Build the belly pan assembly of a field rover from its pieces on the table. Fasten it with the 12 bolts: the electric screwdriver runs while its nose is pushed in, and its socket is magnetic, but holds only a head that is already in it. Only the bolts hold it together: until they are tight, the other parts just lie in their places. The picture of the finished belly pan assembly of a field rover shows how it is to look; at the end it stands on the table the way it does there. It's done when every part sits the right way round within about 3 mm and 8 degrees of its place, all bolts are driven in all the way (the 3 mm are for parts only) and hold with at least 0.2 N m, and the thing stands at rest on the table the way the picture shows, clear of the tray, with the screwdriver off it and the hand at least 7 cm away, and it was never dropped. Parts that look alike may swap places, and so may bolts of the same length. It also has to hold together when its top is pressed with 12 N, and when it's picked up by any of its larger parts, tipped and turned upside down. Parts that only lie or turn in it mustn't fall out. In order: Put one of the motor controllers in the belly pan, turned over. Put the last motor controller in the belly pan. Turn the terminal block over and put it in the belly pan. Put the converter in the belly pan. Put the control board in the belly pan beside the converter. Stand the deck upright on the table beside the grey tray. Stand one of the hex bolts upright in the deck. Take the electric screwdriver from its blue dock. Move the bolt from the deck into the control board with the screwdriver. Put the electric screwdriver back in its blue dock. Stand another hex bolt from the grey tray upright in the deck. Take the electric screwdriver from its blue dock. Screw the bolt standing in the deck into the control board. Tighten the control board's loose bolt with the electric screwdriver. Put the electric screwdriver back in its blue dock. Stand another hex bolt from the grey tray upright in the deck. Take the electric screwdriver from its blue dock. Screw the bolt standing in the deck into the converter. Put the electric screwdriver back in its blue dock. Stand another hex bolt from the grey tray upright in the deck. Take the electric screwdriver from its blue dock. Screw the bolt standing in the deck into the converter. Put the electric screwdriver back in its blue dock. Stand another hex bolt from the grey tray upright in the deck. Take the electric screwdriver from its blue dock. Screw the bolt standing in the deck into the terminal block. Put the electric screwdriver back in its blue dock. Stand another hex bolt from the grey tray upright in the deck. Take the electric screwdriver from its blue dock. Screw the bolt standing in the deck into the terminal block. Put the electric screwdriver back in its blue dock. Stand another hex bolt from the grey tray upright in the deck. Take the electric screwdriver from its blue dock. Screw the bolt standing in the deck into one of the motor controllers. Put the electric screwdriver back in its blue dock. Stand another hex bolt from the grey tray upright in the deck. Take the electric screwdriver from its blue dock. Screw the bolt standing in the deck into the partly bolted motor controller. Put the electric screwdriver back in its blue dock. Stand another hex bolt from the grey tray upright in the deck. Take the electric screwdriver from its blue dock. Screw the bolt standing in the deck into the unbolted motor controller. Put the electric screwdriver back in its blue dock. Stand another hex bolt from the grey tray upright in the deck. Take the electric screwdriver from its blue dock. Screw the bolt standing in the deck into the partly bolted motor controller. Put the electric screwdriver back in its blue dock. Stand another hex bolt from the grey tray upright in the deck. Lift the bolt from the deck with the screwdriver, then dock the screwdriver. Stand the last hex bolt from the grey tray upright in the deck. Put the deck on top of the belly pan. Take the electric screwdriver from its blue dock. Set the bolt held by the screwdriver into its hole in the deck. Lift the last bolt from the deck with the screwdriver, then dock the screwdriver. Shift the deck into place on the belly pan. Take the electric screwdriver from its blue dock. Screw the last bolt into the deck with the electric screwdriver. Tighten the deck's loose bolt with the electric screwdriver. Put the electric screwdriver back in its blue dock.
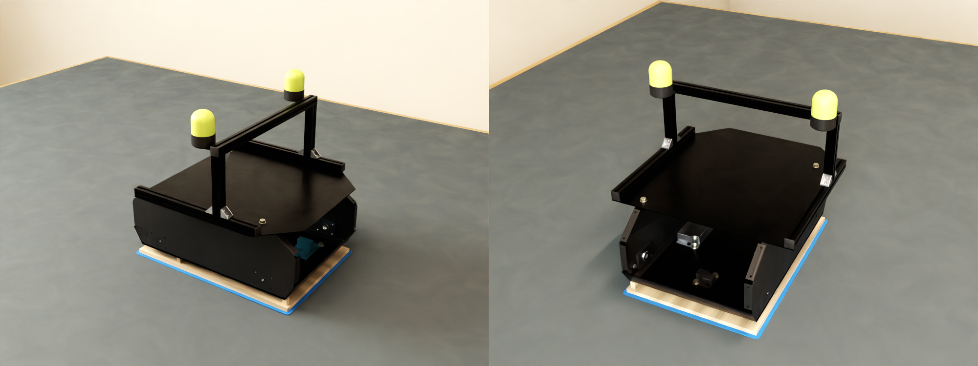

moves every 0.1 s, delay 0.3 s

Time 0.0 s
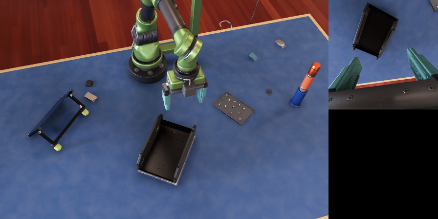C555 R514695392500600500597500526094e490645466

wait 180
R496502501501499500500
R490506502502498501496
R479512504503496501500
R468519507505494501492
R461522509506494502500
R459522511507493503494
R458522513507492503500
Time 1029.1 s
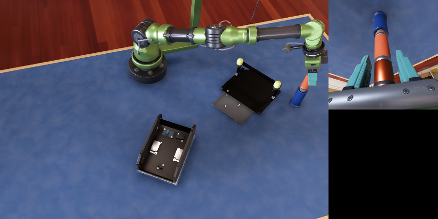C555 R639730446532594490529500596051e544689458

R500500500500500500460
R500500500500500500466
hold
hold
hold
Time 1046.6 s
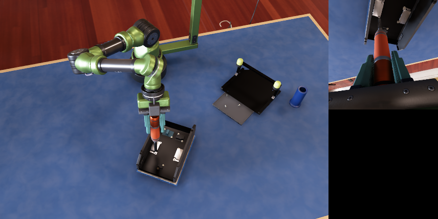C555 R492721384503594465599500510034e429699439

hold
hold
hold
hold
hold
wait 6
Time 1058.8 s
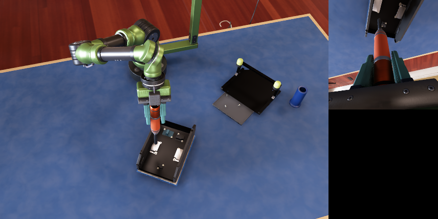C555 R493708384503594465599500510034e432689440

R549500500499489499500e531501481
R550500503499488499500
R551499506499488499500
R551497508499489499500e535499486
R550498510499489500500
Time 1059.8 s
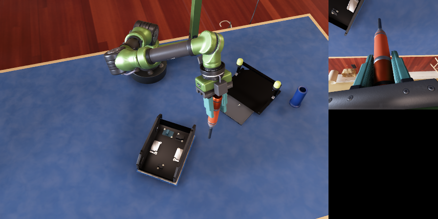C555 R539702388517593466589501546034e465684425

R546501518499490499500
R545501520499490499500
R545499522499490499500e536500504
R545498523500490499500
R544498525500490499500
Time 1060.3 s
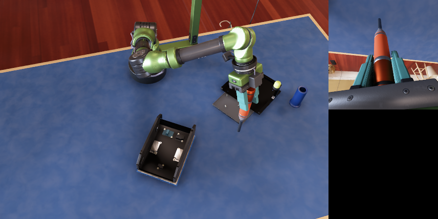C555 R568702396525592470576500564034e485685423

R543498526499490499500e536500511
R542499527499490499500
R540500527499490499500
R539499528499490499500
R539499529500490499500e534502519
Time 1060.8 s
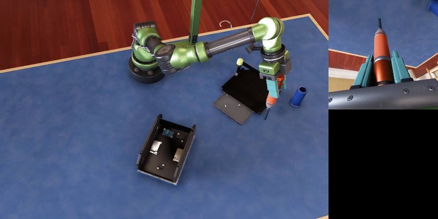C555 R590702408531592474564500577034e505684427

R539500530500490499500
R537501532499491499500
R536500534499491499500
R534500534500491499500e530503529
R530501533500491499500
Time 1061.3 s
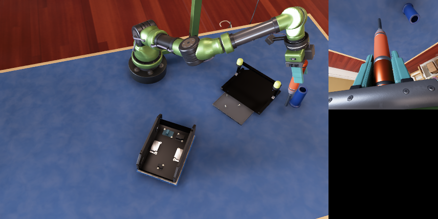C555 R613702424536591481548499587034e524685438

R525504530500492499500
R518511521500495499500
R511518512500497500500
R506522505500498501500
R504524501501499502500
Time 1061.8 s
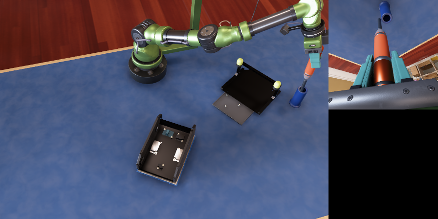C555 R633704443540591487531499595034e539686453

R505524498501500504500
R506522498501501505500
R506519499501500504500
R505516499501500502500
R503514499
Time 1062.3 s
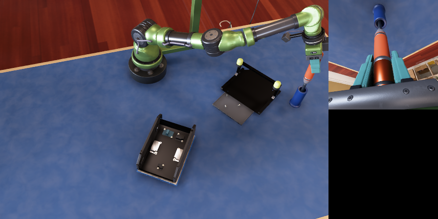C555 R637716446538592489528500596034e543691454

R501512499500500501500
R499510500e500510495
R499509501
R500507500
R500505500
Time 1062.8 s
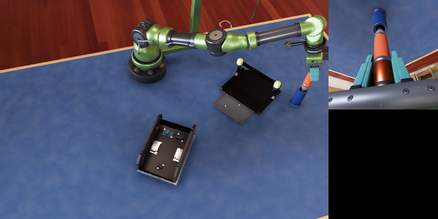C555 R639726446534594490529500596034e546695457

R500502500
hold
hold
hold
R501500499500500499518
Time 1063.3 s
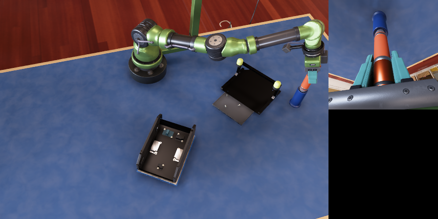C555 R639729446533594491529499596034e546698455

hold
hold
R501500499499500500500
R500500500
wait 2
R500494500
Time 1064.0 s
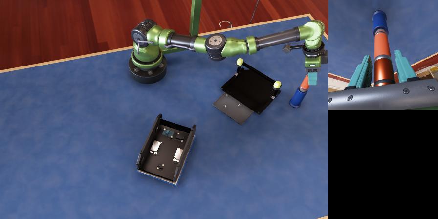C555 R639729446534594491529499596047e546698455

R500485500
R497476501
R492470502
R488470503
R487473504
